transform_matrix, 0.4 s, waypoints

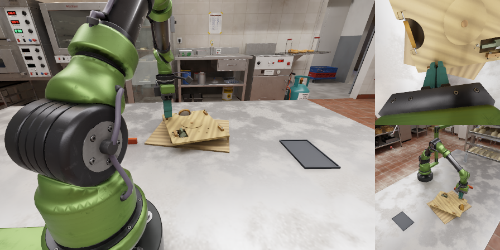R 477 -62 60, 0 -1 -100, -97 -22 0, 6. Camera -174 -122 314, 90 -2 -43, -3 -100 -1
matrix: 0.225 -0.974 0.000 0.477 -0.974 -0.225 -0.005 -0.062 0.005 0.001 -1.000 0.060; gripper: 0.006

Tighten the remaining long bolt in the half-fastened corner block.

matrix: -0.384 -0.923 0.004 0.473 -0.923 0.384 -0.002 -0.061 0.000 -0.005 -1.000 0.059; gripper: 0.007
